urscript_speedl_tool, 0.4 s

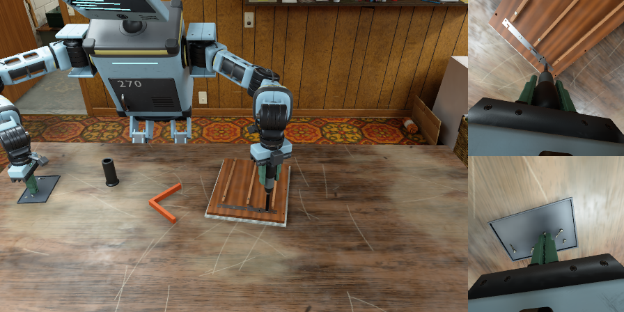R -707 812 987, 0 100 0, 1 0 -100, 2. L 104 673 867, 0 100 0, 92 0 40, 36. Base. Camera 1587, 0 56 83, 100 0 0

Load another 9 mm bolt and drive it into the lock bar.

speedl(in_tool([0.000, 0.000, 0.000, 0.00, 0.00, 0.00]), a=5) # right
rq_move(255) # right
speedl(in_tool([0.002, 0.001, 0.003, -0.01, 0.00, 0.00]), a=5) # left
rq_move(255) # left
set_base([0.000, 0.000, 0.000])
